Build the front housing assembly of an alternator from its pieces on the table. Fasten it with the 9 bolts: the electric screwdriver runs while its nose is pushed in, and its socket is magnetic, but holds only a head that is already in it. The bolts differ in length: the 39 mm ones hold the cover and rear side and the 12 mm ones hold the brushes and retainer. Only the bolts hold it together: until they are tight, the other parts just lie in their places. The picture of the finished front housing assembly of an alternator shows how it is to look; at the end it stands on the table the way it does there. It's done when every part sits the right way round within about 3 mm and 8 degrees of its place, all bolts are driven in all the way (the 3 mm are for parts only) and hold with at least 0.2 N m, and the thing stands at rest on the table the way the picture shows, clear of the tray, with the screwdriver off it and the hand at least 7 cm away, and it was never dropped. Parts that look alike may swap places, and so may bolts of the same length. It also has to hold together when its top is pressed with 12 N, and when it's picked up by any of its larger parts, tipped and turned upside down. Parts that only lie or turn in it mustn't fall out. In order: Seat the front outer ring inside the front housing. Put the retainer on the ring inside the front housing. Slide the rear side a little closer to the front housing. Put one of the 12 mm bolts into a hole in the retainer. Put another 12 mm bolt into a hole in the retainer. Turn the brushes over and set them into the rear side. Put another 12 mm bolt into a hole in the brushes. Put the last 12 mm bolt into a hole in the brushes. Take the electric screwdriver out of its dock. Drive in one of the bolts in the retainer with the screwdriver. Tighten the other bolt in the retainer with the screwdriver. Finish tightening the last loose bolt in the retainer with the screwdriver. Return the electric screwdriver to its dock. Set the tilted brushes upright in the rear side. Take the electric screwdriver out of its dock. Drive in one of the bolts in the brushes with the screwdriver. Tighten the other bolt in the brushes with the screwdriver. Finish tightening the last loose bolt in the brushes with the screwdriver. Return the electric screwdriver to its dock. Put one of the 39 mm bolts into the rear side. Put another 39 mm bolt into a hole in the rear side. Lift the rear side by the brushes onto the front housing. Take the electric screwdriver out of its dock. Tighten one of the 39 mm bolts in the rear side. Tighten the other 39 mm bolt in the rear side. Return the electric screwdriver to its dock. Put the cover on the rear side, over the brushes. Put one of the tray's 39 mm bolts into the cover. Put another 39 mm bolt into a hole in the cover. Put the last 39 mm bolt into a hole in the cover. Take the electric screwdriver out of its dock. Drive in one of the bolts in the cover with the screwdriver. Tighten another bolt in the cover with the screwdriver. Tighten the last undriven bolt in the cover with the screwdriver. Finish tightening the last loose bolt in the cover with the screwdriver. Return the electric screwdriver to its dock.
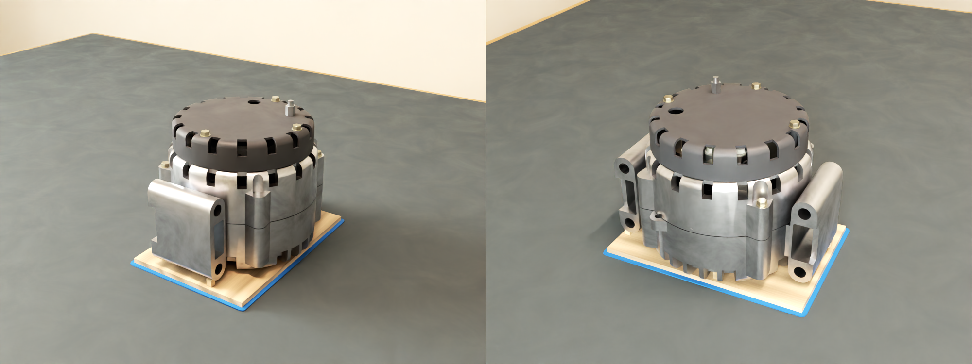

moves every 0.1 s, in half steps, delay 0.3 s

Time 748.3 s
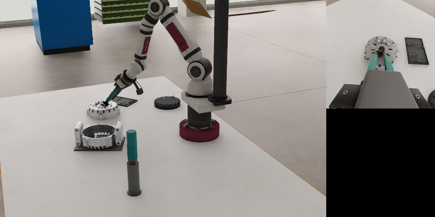C521 R433681743441572537553500585021

R488516508
R487512506
R490510507
R490510507
R494508505
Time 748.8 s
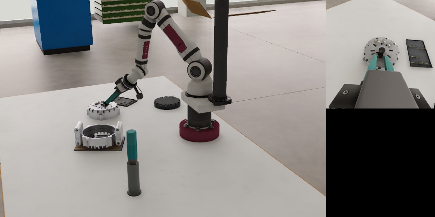C521 R431684744438568538552500585021

hold
hold
R499500499500500500486
hold
R500500500
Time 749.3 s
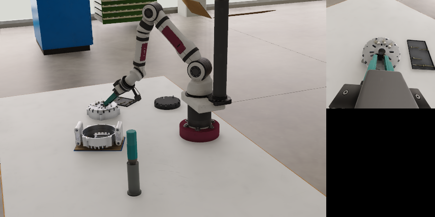C521 R429686745438568538552500585021

hold
hold
hold
hold
hold
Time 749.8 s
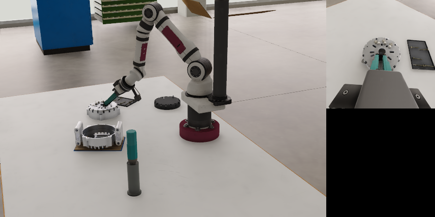C521 R429686745438568538552500585011

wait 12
R500498500
R500492500
R499488501
R499486501
R500484500
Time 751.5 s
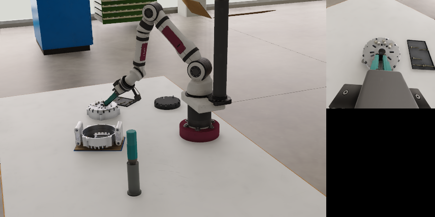C521 R429685745438569538552500585011

R500484500
R500486500
hold
hold
hold
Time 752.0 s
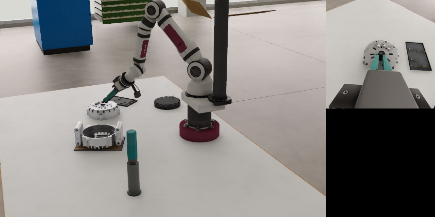C521 R429682745438569538552500585011

hold
hold
hold
hold
hold
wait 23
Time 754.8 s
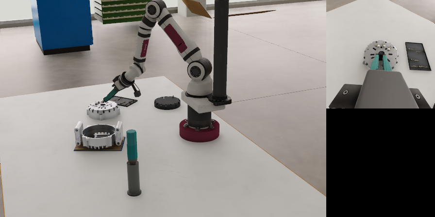C521 R429681745438568538552500585011

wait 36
R497498500496500498500
R497496500490502495500
R497496500488502490500
R499496501488504487500
R497494503487504485500
R497496506487504485500
R500496506488504484500
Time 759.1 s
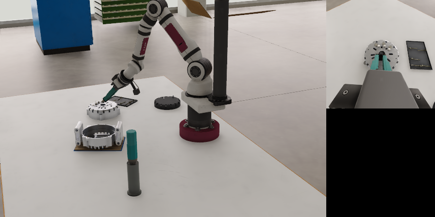C521 R428681745442574534554503584011

R499494501487504485500
R494494500485502487500
R496494501487502485500
R496496498485502487500
R496496496484502485500
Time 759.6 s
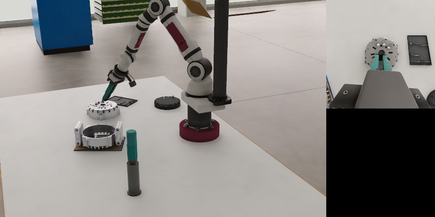C521 R427679746456586524557506582011

R496494496484502485500
R497492497484502485500
R497494500485502484500
R499494501487504482500
R500496500488504484500
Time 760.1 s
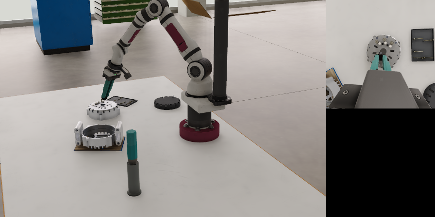C521 R427678745467594513560510579011

R500498500490504483500
R500502503491506481500
R500504503491506481500
R501508501491506481500
R501510501492508483500
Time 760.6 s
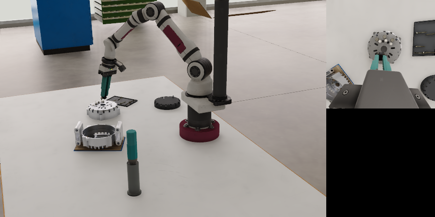C521 R426677745484599502564509576011

R501514501492508483500
R501518501495508483500
R501518501496506487500
R500514500496504490500
R499508499
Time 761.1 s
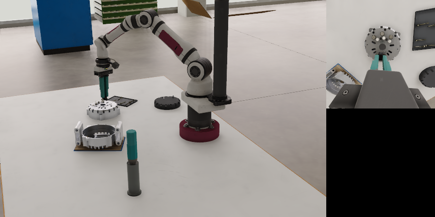C521 R427679746501600494570503571011

hold
R499500501
hold
hold
hold
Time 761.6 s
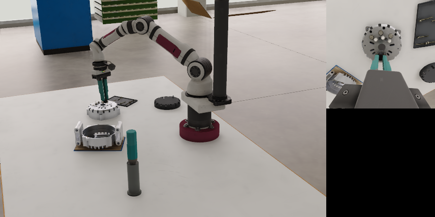C521 R427682746507599492572500569011

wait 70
R500502500
R501504501
R501506501
R501508501
R500510500
R500510500
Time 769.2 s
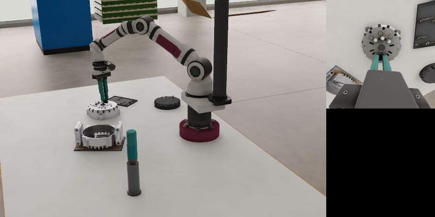C521 R427683746507599492572500569011

R500506500
R500502500
hold
hold
hold
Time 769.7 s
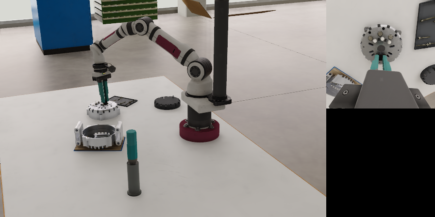C521 R427685746507599492572500569011

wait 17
R500500500499502499500
hold
R500500500500500500500
R500500500
hold
hold
hold
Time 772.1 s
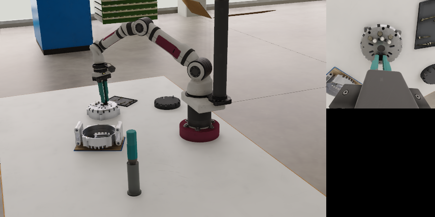C521 R427685746508599492573500569011

hold
hold
hold
hold
hold
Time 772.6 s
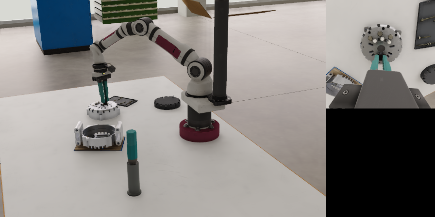C521 R427685746508599492573500569011

hold
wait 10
R500502500
R500504503
R500506503
R500506500
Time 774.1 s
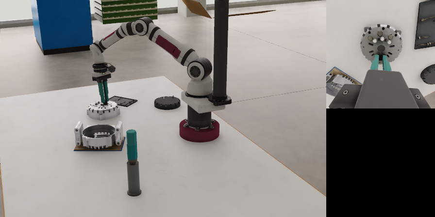C521 R427685746508599492573500569011

hold
R500500500
hold
hold
hold
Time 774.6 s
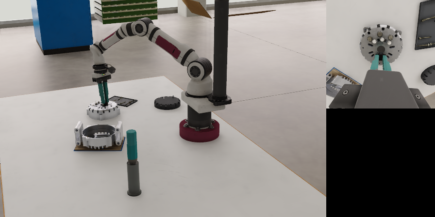C521 R427686746508599492573500569011

hold
hold
hold
hold
hold
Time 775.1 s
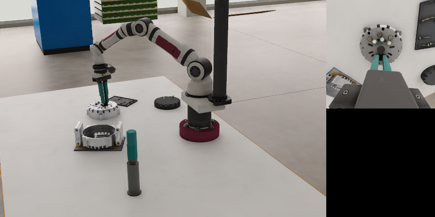C521 R427686746508599492573500569011

hold
hold
hold
hold
hold
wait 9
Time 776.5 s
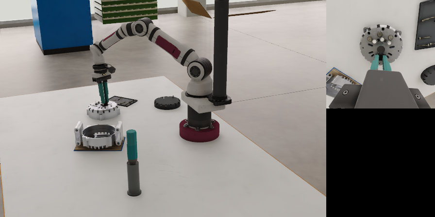C521 R427686746508599492573500569011

hold
hold
hold
hold
hold
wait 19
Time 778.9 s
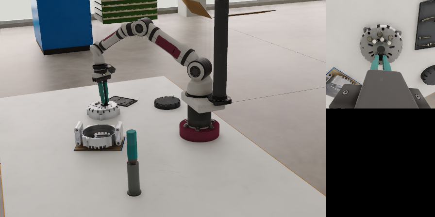C521 R427686746508599492573500569011

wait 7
R500502500
R500504497
hold
hold
hold
hold
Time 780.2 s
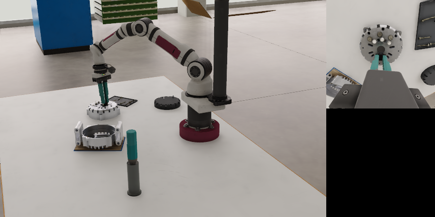C521 R427686746508599492573500569011

hold
hold
hold
hold
hold
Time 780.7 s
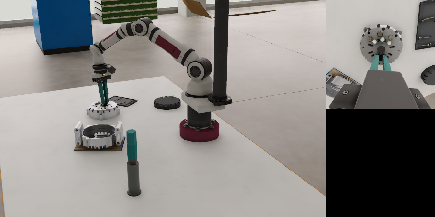C521 R427686746508599492573500569011

hold
hold
hold
hold
hold
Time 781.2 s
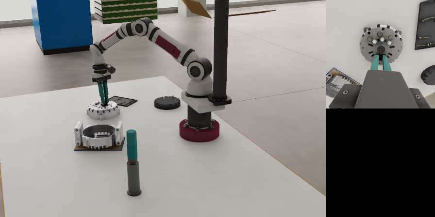C521 R427686746508599492573500569011

hold
hold
hold
hold
hold
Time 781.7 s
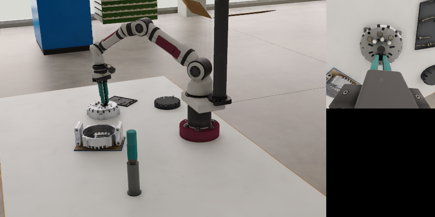C521 R427686746508599492573500569011

hold
hold
hold
hold
hold
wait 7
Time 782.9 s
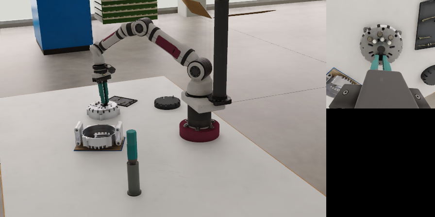C521 R427686746508599492573500569011

hold
hold
hold
hold
hold
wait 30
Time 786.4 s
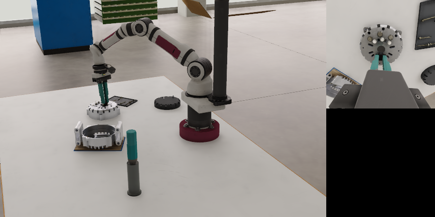C521 R427686746508599492573500569011

hold
hold
hold
hold
hold
hold
hold
hold
hold
hold
hold
hold
R500502500
R500500500
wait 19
R499500499500500500514
R499500499500500500504
hold
hold
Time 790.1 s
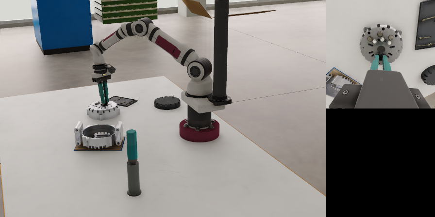C521 R427686746508599492573500569011

hold
R500494500
R499486501500500500529
R499478501
R500474500
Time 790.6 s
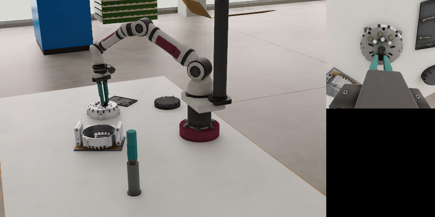C521 R427686746508599492573500569015

R500472500
R499474499
R499482499
hold
hold
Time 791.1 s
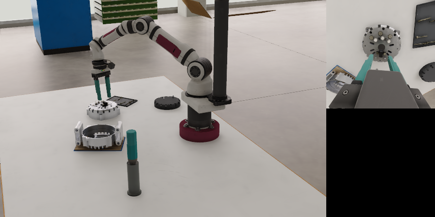C521 R426679746508599492573500569044

hold
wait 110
R497498494500500500512
R488494478
R479488459501498501500
R469482439501496501500
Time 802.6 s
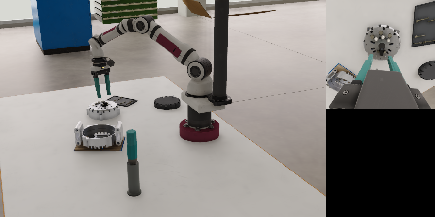C521 R426678746508599492573500569044

R461478425503496503500
R459476416503496503500
R462474410503496503500
R469474404500496503500
R476472403500496503500
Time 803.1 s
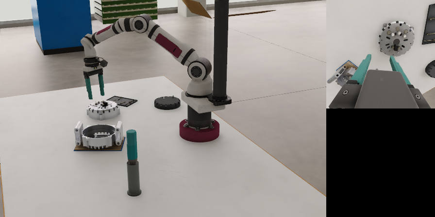C521 R417673729506600495571499571056

R478472401501496504500
R479474400501496504500
R483474402500496503500
R489474402500496503500
R493474403500496503500
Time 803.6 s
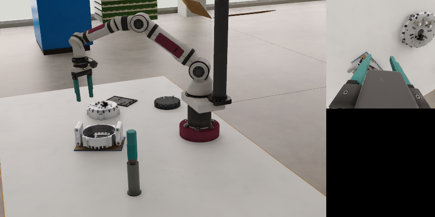C521 R410665702504600497568500573056

R497472405501496501500
R502472404503496503500
R508474401501496504500
R513476402500496503500
R516476404500496503500
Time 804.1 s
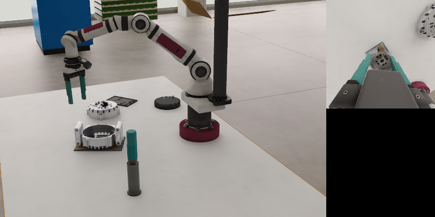C521 R408658675501600500565499576056

R520476403500496503500
R524474405500496503500
R527474405501496501500
R530474405501496501500
R534476407500496503500
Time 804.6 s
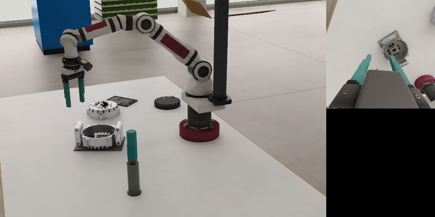C521 R414650646498600502562500579056

R538478411500496503500
R544480414500496503500
R548478416500496503500
R551478416501496501500
R552478418501496501500
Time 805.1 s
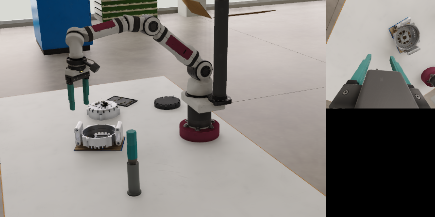C521 R424644621495600504559500581056

R558480421500496503500
R562484425500496503500
R564488425501496501500
R569492424501496501500
R573498428500496503500
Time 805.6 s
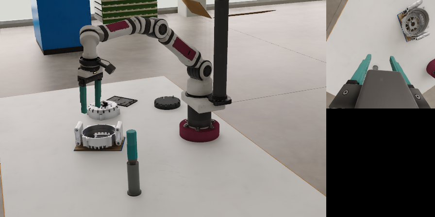C521 R438639601492600505556500583056

R574506436500496503500
R577516438501496501500
R576522441501496501500
R570524450500496503500
R563522459500496503500
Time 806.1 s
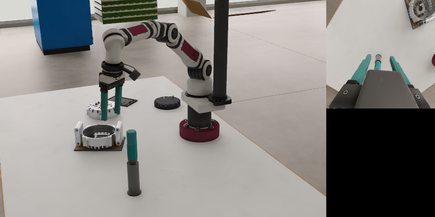C521 R458639582489599507553500585056

R548518470
R531514480
hold
R503502497
hold
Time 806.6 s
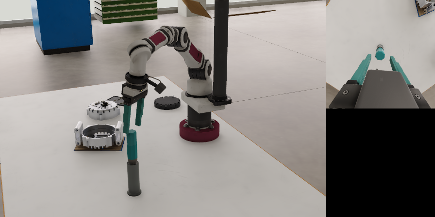C521 R473645572487599508551500586056

R500500500500498500500
hold
hold
hold
hold
hold
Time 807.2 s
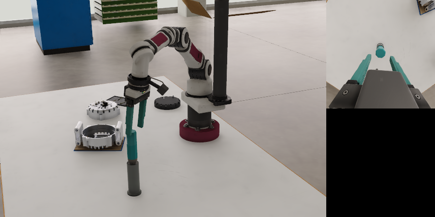C521 R473645572487599508550500586056

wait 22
R499506501
R494528503
R491550502500502500500
R490566504
R490570504
R491560505
R493546504500500500500
R494536503
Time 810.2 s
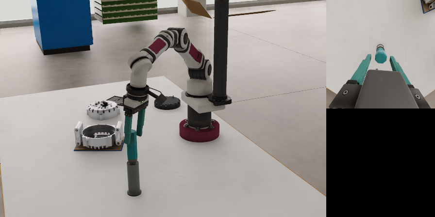C521 R471659573487599508551500586056

R497528503
R499514501
hold
hold
R500500500500500500460
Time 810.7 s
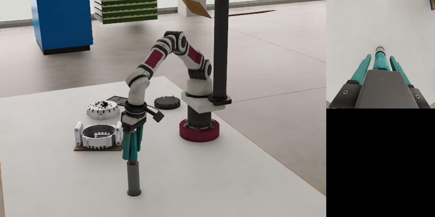C521 R470668573487599508551500586056

R500500500500500500460
R500500500500500500460
hold
R500500500500500500460
R500500500500500500490
R500496500500500500490
R501482501500500500490
